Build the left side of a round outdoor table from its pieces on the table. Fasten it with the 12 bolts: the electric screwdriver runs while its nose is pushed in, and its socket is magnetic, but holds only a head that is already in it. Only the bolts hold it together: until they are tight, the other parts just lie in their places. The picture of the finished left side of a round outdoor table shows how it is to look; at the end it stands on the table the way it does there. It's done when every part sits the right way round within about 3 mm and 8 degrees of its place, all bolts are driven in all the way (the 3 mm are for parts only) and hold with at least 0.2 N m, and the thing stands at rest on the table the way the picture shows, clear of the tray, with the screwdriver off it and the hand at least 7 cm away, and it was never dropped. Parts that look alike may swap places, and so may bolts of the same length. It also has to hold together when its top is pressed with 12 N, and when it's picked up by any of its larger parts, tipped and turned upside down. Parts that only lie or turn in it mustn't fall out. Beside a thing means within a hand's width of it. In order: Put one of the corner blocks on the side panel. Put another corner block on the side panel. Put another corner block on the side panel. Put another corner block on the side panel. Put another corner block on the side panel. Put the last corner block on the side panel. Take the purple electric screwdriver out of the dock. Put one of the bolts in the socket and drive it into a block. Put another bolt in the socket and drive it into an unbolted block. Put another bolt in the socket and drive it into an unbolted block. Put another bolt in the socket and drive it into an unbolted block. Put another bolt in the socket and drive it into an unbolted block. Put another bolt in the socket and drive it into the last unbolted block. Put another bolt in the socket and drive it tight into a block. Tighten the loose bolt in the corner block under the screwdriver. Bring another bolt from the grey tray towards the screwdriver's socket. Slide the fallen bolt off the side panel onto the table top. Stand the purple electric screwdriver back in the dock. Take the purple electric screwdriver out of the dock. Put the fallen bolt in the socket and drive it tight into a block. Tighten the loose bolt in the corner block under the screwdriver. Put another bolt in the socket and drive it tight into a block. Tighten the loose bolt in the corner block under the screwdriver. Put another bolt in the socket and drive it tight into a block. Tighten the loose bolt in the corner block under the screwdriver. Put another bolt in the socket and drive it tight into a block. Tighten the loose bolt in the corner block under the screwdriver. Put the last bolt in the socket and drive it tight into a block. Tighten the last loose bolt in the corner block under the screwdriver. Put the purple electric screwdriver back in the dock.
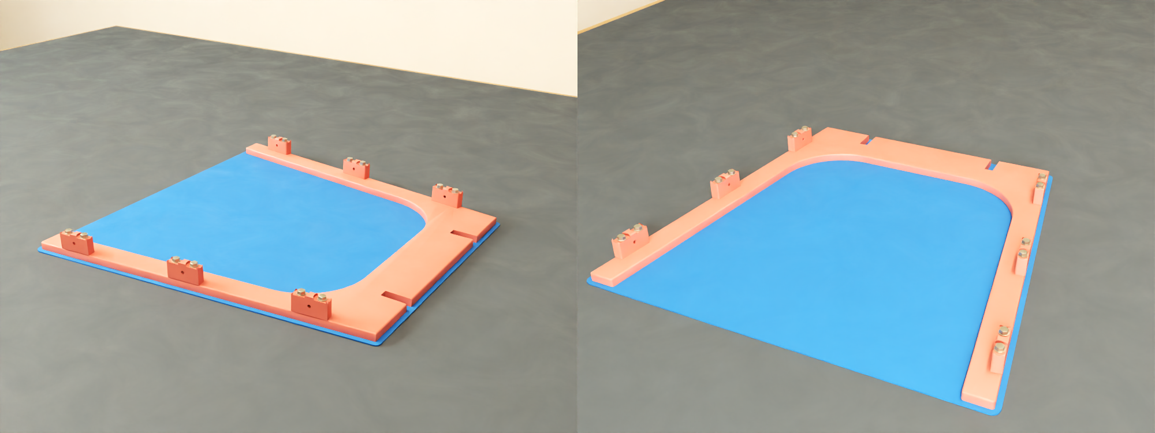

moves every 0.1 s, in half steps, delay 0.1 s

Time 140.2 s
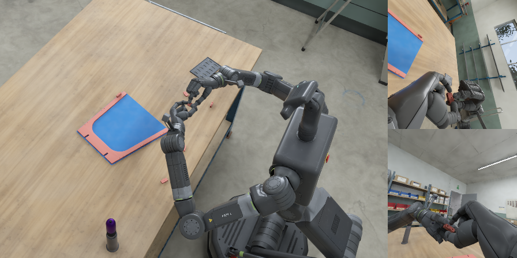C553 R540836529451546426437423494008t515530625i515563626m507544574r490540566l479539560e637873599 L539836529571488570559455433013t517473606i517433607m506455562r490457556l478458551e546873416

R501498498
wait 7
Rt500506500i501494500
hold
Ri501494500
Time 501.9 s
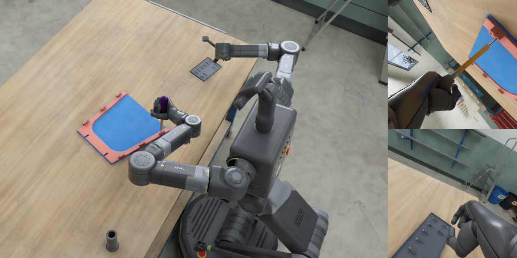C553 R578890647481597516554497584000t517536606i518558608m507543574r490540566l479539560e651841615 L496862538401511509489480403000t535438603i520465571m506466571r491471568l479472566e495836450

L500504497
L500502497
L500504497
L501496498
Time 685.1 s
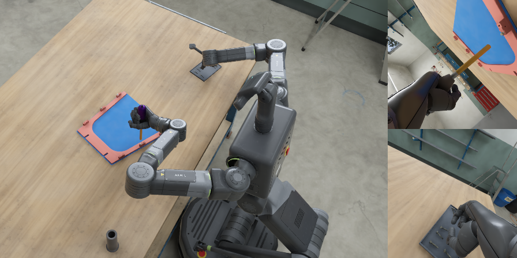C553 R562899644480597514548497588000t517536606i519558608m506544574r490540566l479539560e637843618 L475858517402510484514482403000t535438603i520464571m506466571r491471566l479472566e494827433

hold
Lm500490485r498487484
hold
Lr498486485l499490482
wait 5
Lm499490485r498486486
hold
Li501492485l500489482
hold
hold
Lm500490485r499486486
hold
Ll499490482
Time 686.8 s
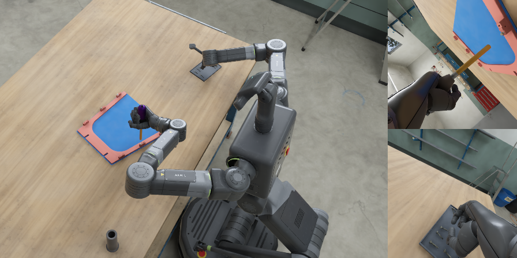C553 R562899644480597514548497588000t517536606i519558608m506544574r490540566l479539560e637843618 L475858517402510484514482403000t535438603i520464571m505466571r491471567l479471566e494827433

hold
Lm501490485
hold
hold
hold
hold
Lr498487484
hold
hold
hold
Lm500490485
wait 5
Ll499490481
Lr499487483
hold
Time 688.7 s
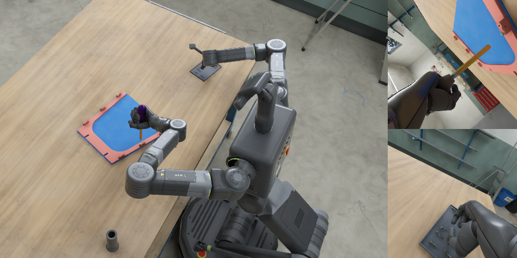C553 R562899644480597514548497588000t517536606i519558608m506544574r490540566l479539560e637843618 L475858517402510484514482403000t535438603i520464571m506466571r491470568l479472566e494827433

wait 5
Lm499490485
hold
Ll500489482
R498500499
R494508501500498500500
R492514504 Lm500490485
R488518506500498500500
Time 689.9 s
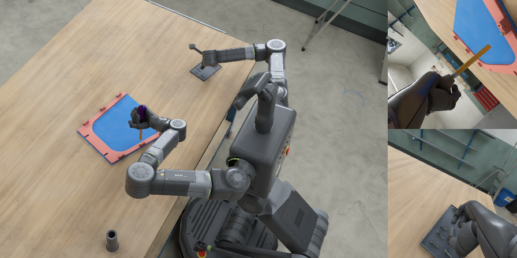C553 R562900644480597514548497588000t517536606i519558608m506544574r490540566l479539560e637843618 L475858517402510484514482403000t535438603i520464571m505466571r491470567l479472566e494827433

R489514504
R493510502
R498504499502498501500
R500502497
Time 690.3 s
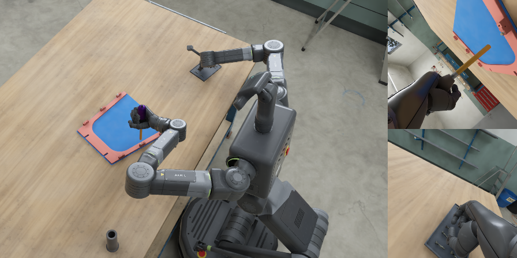C553 R560904646480597514547497588000t517536606i519558608m506544574r490540566l479539560e635844619 L475858517402510484514482403000t535438603i520464571m505466571r491470567l479472566e494827433

R500502497 Lm501490485
R500504500 Ll499490482
R501506498
R501508498 Lr498487483
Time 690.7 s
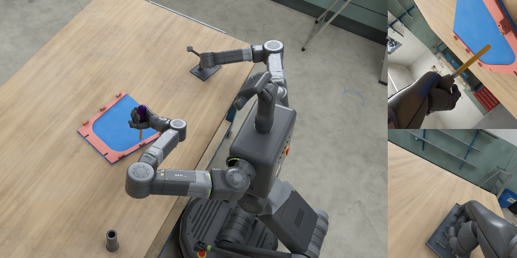C553 R560905646480597514546497589000t517536606i519558608m506544574r490540566l479539560e635845618 L475858517402510484514482403000t535438603i520464571m506466571r491470567l479472566e494827433

R500510497
R500510497
R500510497
R501510496
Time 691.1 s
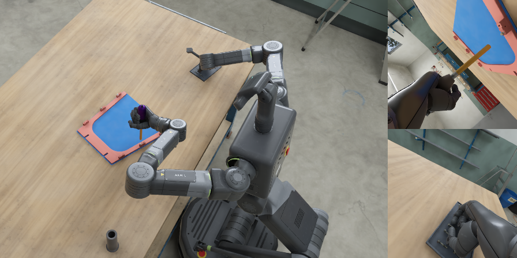C553 R559907646480597514546497589000t517536606i519558608m506544574r490540566l479539560e634846618 L475858517402510484514482403000t535438603i520464571m506466571r491470567l479472566e494827433

R503512497
R503516500498500499500i499500500 Lm500490485
R503516500t500500501i500499500
Rt500503500i500496499m500500498r500500498l500500498 Lr499487483l499489482
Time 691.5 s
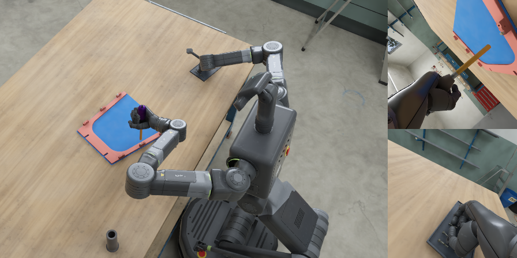C553 R559908646479597515546497589000t518537605i519558607m506544574r490540566l479539560e634846618 L475858516402510484515482403000t535438603i520464571m506466571r491470567l479472566e495827433

Rt501506498i501493497m500500497r500500497
Rt501508497i501492496m500500497l501500497 Li502492486
Rt501509497i502492496m500500497r500500497
Rt500506498i501494498m500500497r500500497l501501497
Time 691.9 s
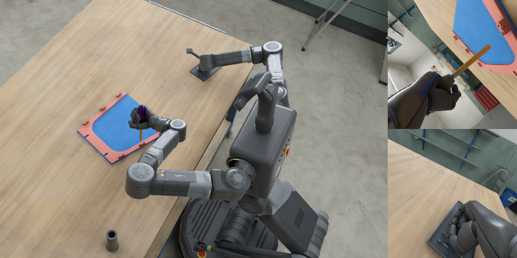C553 R559908646479597514546497589000t518541603i519554605m506544571r490540564l479539558e634846618 L475858516402510484514482403000t535438603i520464571m506466571r491471566l479472566e494828433

Rt501510495i502490495m500500497
Rt501512493i501487493m500500497r500500497l500500498
Rt502514493m500500497r500501497l500500498 Lr498486485
Ri503487493m500500497l500500498
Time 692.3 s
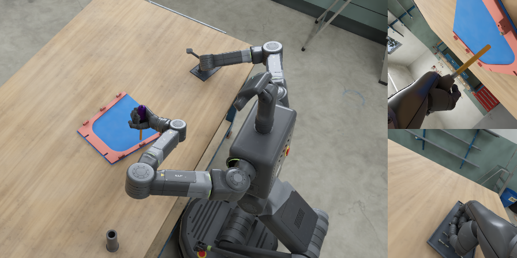C553 R559908646479597514546497589000t518541603i519554605m506544568r490540561l479540555e634846618 L475858516402510484514482403000t535438603i520464571m506466571r491471566l479472566e494828433

Rt502514492m500500497r500501497l500501498
Rm500500497r500501498l500501498
Rm500501498
Rr500501499l500501499 Lm499490485r498486486
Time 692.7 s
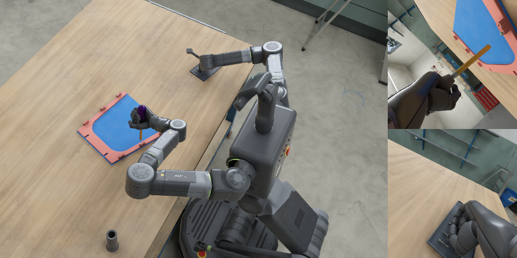C553 R559908646479597514546497589000t518541604i519554606m507544564r490541557l479541552e634846618 L475858516402510484514482403000t535438603i520464571m506466571r491471566l479472566e494828433

Rr500501499l500501499
hold
Li501492485
hold
Rr499501500 Lm500490485
Lr499486486
Ll500489482
R504508498 Lm501490485
R504498498
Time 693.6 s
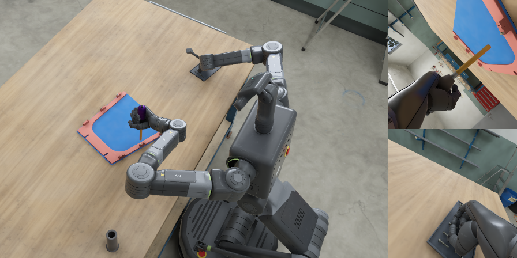C553 R559908646479597514546497589000t518541604i519554606m507545563r489543556l478542551e634846618 L475858516402510484514482403000t535438603i520464571m505466571r491471567l479472566e494828433

R504488498
R503480497i503487492
R503476497
R501478496
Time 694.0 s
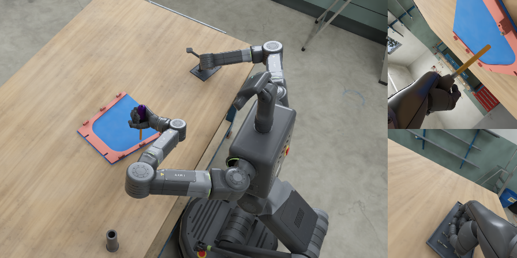C553 R560907646480597514546497589000t518541604i519554606m507545563r489543556l478542551e635846618 L475858517402510484514482403000t535438603i520464571m506466571r491471567l479471566e494828433

R500484497
Ll499490482
Lr498486487
hold
